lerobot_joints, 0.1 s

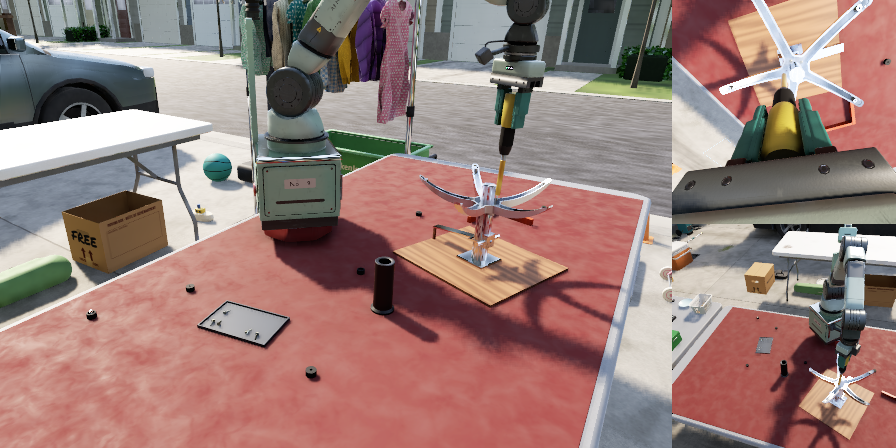R joints 25 28 -11 90 6 63 -58, 422 -302 348, -1 1 -100, -34 94 1, 34. Camera -134 -1239 548, 18 90 -40, 98 -19 1
{"j1.pos": 24.8, "j2.pos": 27.5, "j3.pos": -11.4, "j4.pos": 90.4, "j5.pos": 6.1, "j6.pos": 63.3, "j7.pos": -57.7, "grip.pos": 36}

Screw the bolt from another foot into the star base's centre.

{"j1.pos": 24.9, "j2.pos": 28.4, "j3.pos": -11.2, "j4.pos": 91.6, "j5.pos": 6.3, "j6.pos": 61.3, "j7.pos": -57.9, "grip.pos": 0}
